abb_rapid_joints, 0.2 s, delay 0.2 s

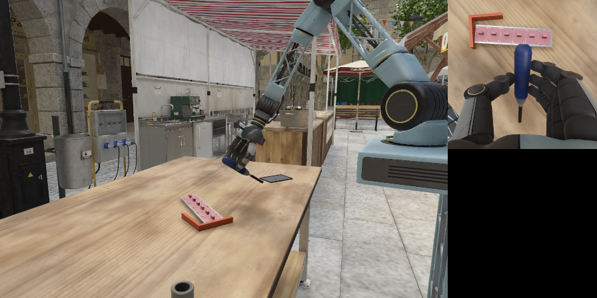R joints 33 35 18 121 52 26 -31, 660 -44 913, 28 44 -85, 83 -56 -2, 25, tips 0 -26 175, 30 22 177, 0 22 178, -30 22 179. Torso joints 517. Base. Camera 82 1012 1177, 51 -84 -16, -86 -52 0
MoveAbsJ [32.9,35.0,18.3,121.2,51.6,26.1,-31.4], vmax, fine, tool0;
g_MoveTo 25.1;
Set_thumb [0.0,-26.0,175.2];
Set_index [30.3,22.2,177.4];
Set_middle [0.0,22.4,177.6];
Set_ring [-30.3,22.5,178.7];
Set_torso [516.5];
Set_base [0.0,0.0,0.0];

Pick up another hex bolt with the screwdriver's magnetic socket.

MoveAbsJ [31.8,36.7,11.5,114.9,52.1,24.6,-20.7], vmax, fine, tool0;
g_MoveTo 10.3;
Set_thumb [0.0,-0.6,164.5];
Set_index [30.3,8.4,172.6];
Set_middle [0.0,9.3,173.0];
Set_ring [-30.3,7.6,174.1];
